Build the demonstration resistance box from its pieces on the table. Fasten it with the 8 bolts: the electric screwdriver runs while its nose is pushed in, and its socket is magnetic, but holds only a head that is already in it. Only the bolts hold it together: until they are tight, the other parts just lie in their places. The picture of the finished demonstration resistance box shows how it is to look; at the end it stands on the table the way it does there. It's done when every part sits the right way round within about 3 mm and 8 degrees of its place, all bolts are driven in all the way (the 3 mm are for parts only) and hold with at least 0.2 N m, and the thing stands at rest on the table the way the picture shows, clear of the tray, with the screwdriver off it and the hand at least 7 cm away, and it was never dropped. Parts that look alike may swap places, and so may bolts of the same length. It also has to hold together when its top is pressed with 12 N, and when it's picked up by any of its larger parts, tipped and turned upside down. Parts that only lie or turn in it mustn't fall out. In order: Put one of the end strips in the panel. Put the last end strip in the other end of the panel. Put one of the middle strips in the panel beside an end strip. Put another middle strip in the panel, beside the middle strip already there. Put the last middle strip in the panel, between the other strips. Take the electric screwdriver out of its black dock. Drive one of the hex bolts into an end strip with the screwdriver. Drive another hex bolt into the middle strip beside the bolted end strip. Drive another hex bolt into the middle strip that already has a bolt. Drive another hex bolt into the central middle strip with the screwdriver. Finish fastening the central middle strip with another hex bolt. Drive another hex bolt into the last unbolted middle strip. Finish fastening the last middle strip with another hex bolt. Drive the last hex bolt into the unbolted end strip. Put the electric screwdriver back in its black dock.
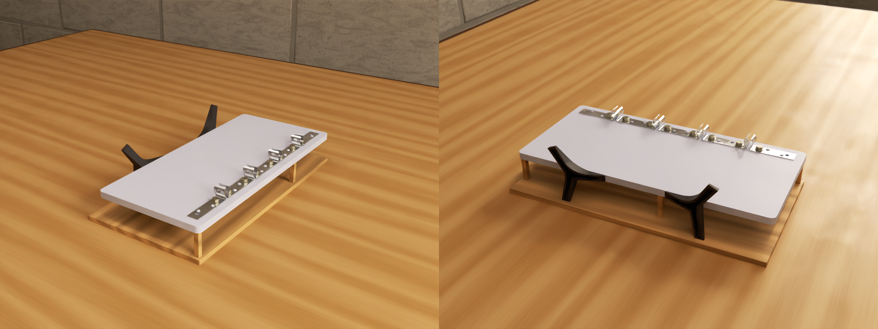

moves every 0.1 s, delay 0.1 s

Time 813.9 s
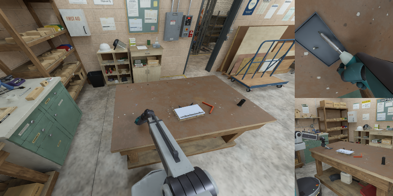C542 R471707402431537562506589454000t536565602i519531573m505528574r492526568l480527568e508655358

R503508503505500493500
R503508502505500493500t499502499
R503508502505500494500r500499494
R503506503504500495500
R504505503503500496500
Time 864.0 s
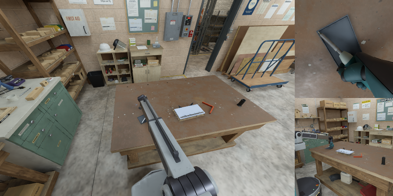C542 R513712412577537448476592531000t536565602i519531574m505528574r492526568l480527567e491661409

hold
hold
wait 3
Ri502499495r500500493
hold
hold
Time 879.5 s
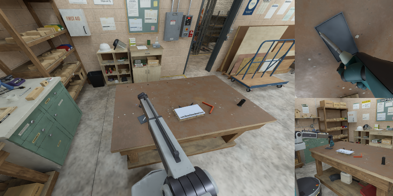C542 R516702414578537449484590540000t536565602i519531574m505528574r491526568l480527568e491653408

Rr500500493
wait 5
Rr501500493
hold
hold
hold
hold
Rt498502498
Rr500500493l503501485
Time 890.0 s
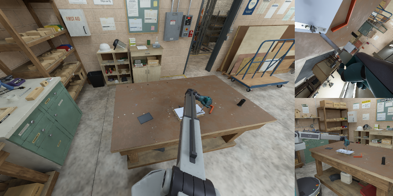C542 R646671409541510410588522543000t536565602i519531574m505528574r491526568l480528568e593651419

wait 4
Rl503501485
hold
Rt498503498
Rr501500494
Ri501500495
Rl502500485
hold
R500500500
R500501500t499502499i501499495r500500493
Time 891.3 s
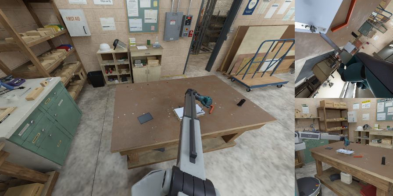C542 R646671409541510410588522543000t536566601i519532573m505528574r492526568l480528568e593652419

R500503500
R500506501r499500493
R500508501
R500508500
R500507500
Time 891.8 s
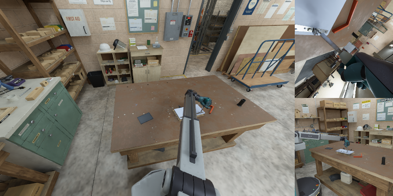C542 R646674409541510410588522543000t536566601i519532573m505528574r491526568l480528568e594655419

R500505500
hold
R499501500
hold
hold
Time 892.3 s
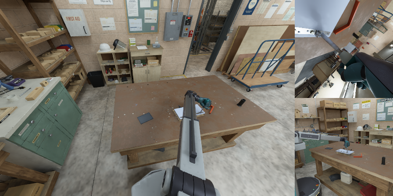C542 R646676409541510410588522543000t536565601i519531574m505528574r491526568l480528568e594656419

Ri501498495
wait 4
Rt498502499
hold
hold
hold
R500500500r500500494
R500503500
R500506500i500499495
R500507500
R500506500t498503499
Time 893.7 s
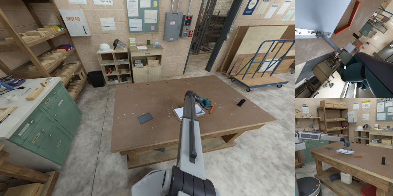C542 R647678409541511410588522543000t536565601i519531573m505528574r491526568l480527567e594657419

hold
R500503500t498503499
hold
R500504501i501499495
Rr501500493
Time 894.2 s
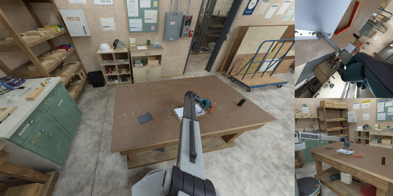C542 R647678409542512410587522543000t536565602i519531574m505528574r491526568l480527567e594657419

hold
hold
hold
hold
hold
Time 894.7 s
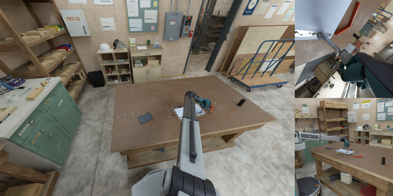C542 R647678409542512410587522543000t536565602i519531574m505528574r492526568l480527567e594657419

Ri502500495
Rr500500494
hold
hold
hold
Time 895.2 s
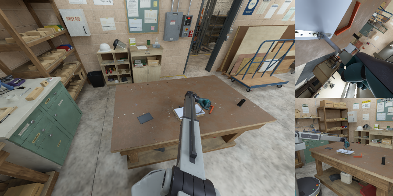C542 R647678409542512410587522543000t536565602i519532574m505528574r492526568l480527567e594657419

R500504501
Ri501499495
hold
hold
hold
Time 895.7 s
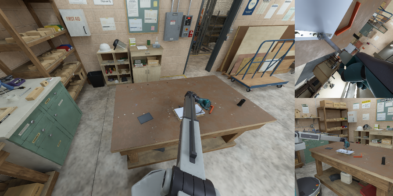C542 R647678409542512410587522543000t536565602i519532574m505528574r492526568l480527567e594658419

R499503500
hold
hold
hold
hold
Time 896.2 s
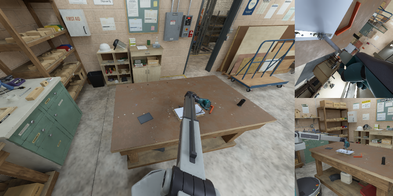C542 R647679409542512410587522544000t536565602i519532574m505528574r492526569l480527568e594658419

Ri501498495
hold
hold
hold
hold
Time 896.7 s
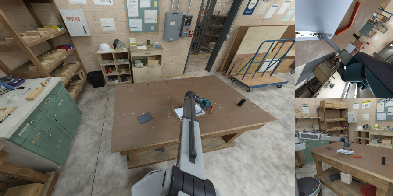C542 R647679408542512410587522543000t536565602i519531574m505528574r492526568l480527567e594658419

hold
hold
Rr500500493
hold
hold
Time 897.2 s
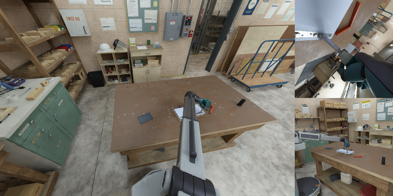C542 R647679408542512410587522543000t536565602i519531574m505528574r492526568l480527567e594658419

hold
Ri500499495
R500501501
R500490501
R500477502i501499495l503501485
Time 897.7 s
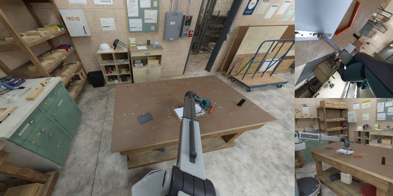C542 R647676409541511410587522543000t536565602i519531574m505528574r492526568l480527568e594657419

R500474502
R499481501
R499490500
Rt498502498
R500499500
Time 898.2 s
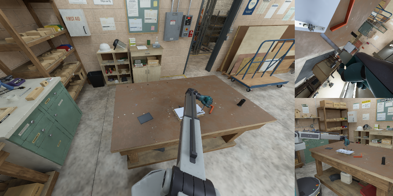C542 R647669409541510410588522543000t536565601i519531574m505528574r492526568l480528568e594650419

hold
hold
hold
Rt498502500
hold
hold
hold
hold
hold
hold
Rt499502499l502500485
Ri502499495
hold
Rr499501493
hold
Ri501499495
hold
Rt498503498
hold
Ri500499495r500500493
hold
hold
hold
Rt498502499
hold
hold
hold
Rr501500494l503501485
hold
hold
hold
Rr500500493
hold
hold
hold
Rl502500485
hold
Ri501499495r499500493
hold
hold
hold
hold
hold
hold
Rr500500493
hold
hold
hold
hold
hold
hold
Rt498503499
Rr501500493
hold
hold
hold
hold
Rr500500493
hold
Rt498502499
hold
Rr499500493
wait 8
Rr500500494
R499497501i501500495
R499496501l503501485
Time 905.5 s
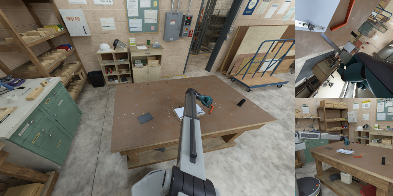C542 R647668409541510410588522543000t536565602i519532573m505528574r491526568l480527568e594650419

R499495500
R500495500
R500495500r501500493
hold
R499498500i501499495
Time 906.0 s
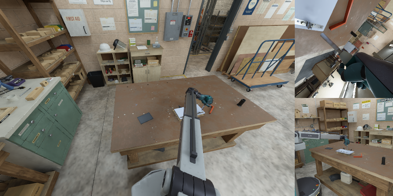C542 R647667409541510410588522543000t536565602i519532573m505528574r492526568l480528568e594648419

hold
Rl502500485
Rr500500493
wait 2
Rr499500493
Ri501498495
B500498500
B501490500
B503480500
B504471500
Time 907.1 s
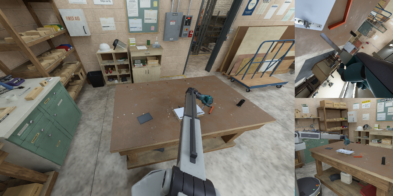C542 R653665408542510410588522543000t536565602i519531574m505528574r491526568l480527568e599647418

B505462500
B506454500
B507447500
R501500501 B508441499
B509436499
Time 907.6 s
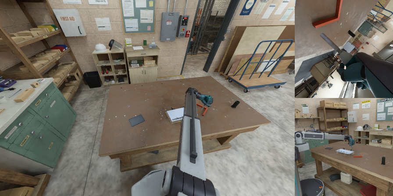C542 R658664413542510410587522544000t536565602i519531574m505528574r491526568l480527568e602645422

B509432500
Rr500501493 B509431500
B509432500
B509433500
B509436500
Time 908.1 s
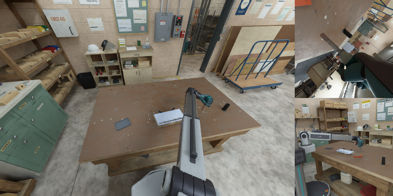C542 R657664410541510409588522542000t536565602i519531574m505528574r492526568l480527568e600645419

B508440499
B507445499
Rr501500493 B506452500
B505461500
R498498500i501499494 B504470500
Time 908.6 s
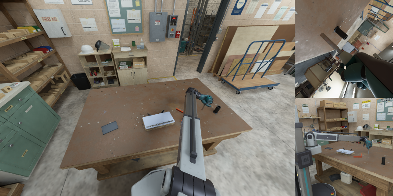C542 R654666406540510409588522541000t536565602i519531574m505528574r492526568l480527568e599647416

B503479500
B502489500
Rr500500493
hold
hold
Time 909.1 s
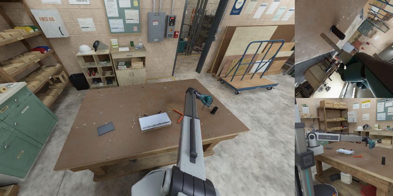C542 R646664407541510409588522542000t536565602i519531573m505528574r492526568l480527568e593645418

Rr499500493
hold
hold
hold
Rt498502499
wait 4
Rl503501485
Rr500500494
R501499501i500499495
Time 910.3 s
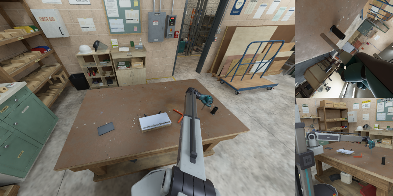C541 R649663408541510409588522542000t536565602i519531573m505528574r491526568l480528568e596644418

R505496501501498500500
R511493503501496501500
R520489505501492501500i501499495
R530486508501488501500l502500485
R538485510501485502500
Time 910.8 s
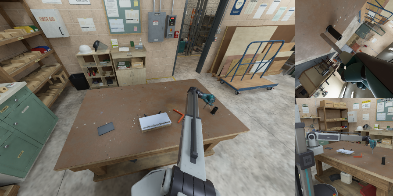C541 R660658411553511416581523554000t536565602i519531573m505528574r491526568l480528568e601640416

R543486512501482502500
R545487513501480501500r501500493
R545489514501478500500
R544494514501476499500
R543499514501475499500
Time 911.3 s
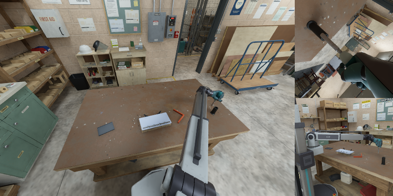C541 R685653419580512441556523580000t536565602i519531573m505528574r492526568l480527567e616634407

R537503513500477499500
R530505511500480498500
R520506507501485498500r500500493
R512505503501490499500
R505502502500494500500
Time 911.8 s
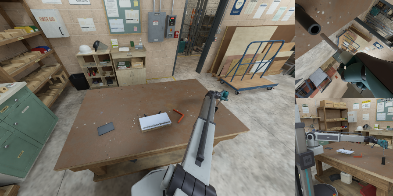C541 R697655424592510463534522591000t536565602i519531573m505528574r492526568l480527567e628638397

Rr499500494
hold
hold
hold
hold
hold
hold
Ri502499495
Rl503501485
hold
hold
Rr500500494
Ri501499495
hold
hold
Rl502500485
hold
hold
Ri500499495
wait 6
Rr501501494
hold
Ri501499495
hold
R499499500r500500493
hold
Rr499500493
hold
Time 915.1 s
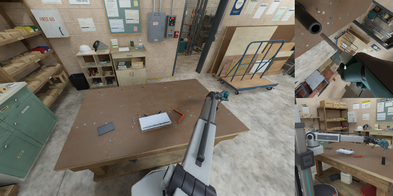C541 R698656424593510465532522592000t536565602i519531573m505528574r492526568l480527567e629638396

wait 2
R499501500
R499502500t499503498
R499505501
R499507501
R499509500
R499510500
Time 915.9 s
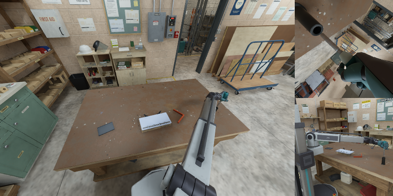C541 R698658424593510465532522592000t536566601i519531573m505528574r492526568l480527567e629641396

R499511500t498502499
R499511501
R499513501l503501485
R499516500
R499520500500500501500
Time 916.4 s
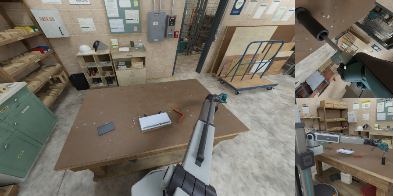C541 R698665424593509465532522592000t536566601i519531573m505528574r492526568l480528568e629648396

R499522500
R499523500
R499522500
R499518501l502500485
R499514501
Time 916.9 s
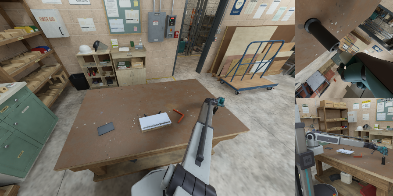C541 R698677424593510465532522592000t536566601i519531573m505528574r492526568l480528568e629658396

R499508501
R499505500
R499505500
R499505500
R499504501
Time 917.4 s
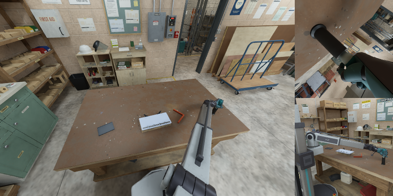C541 R698682424593510465532522592000t536566601i519531573m505528574r492526568l480527567e629661397

R499503501r500500494
hold
R498501500
hold
Rt498502500
hold
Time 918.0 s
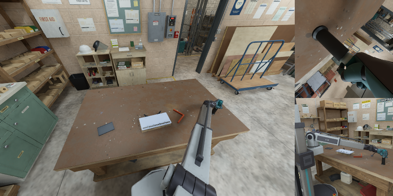C541 R698684424593510465532522592000t536565602i520532574m505528574r492526568l480527567e629662397

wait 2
Ri502499495
hold
Rt498503498
Ri501499495r501500493
R498500501t498500499i499500500r501500500l502501499
Rt499497502i500500506m500501502r500500501
Rt499484512i501508528m500506517r499500508l501501501
Rt491460521i504540546m499531542r497514534l499507516
Rt484439518i505565539m499561545r495545550l494528532
Rt482445509i502557519m499563530r498568540l491558530
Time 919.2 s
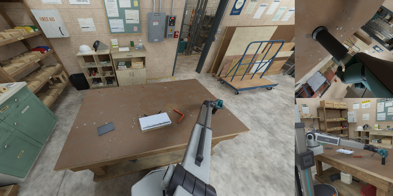C541 R698684424593510465532522592000t532539619i521552613m505544605r488531592l479532580e629662397

R500500500500500499500t488464500i499536499m499543509r499561517l493559515
Rt493482497i498515497m500519500r498538500l497545497
Ri499508498m500511499r500517497l501521493
Rt498496499r500508498l501509495
hold
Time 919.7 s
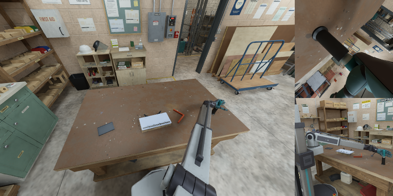C541 R698684424593510465532522592093t515491622i522603619m504604623r488604620l472600599e629662397

Rl500502499
Rr500501499
R498500501
R496499501r499500500
R493499503
R487498505r500501500
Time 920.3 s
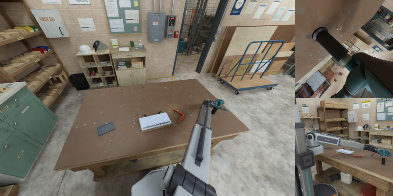C541 R696683425593510465532522592093t515490622i522604619m504605623r487606620l471602598e628662397

R482498507r501500500
R477497509
R475496510r500500499
R473493510
R471490511
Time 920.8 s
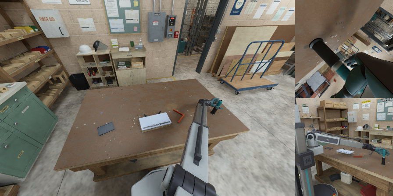C541 R684681429593510465532522592093t515490622i522604619m504605623r488606619l471602598e617661401

R471484511
R472480511
R475479510
R479482509
R486488506
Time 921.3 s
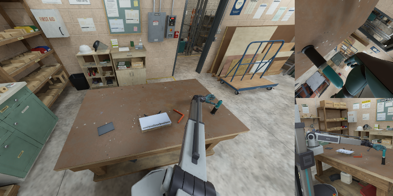C541 R671672434593510465532522592093t515490622i522604619m504605623r488606619l471602598e605652404

R492493504
hold
hold
R500500500
hold
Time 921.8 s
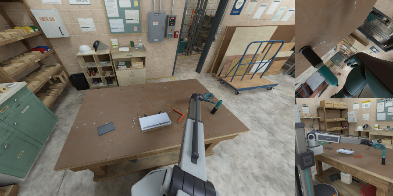C541 R669670435593510465532522592093t515490622i522604619m504605623r488606619l471602598e603651405

hold
hold
hold
hold
hold
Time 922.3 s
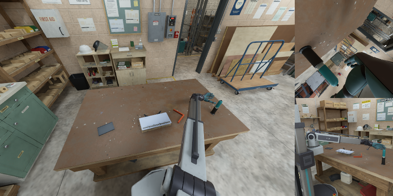C541 R669670435593510465532522592093t515490622i522604619m504605623r488606619l471602598e603651405

done
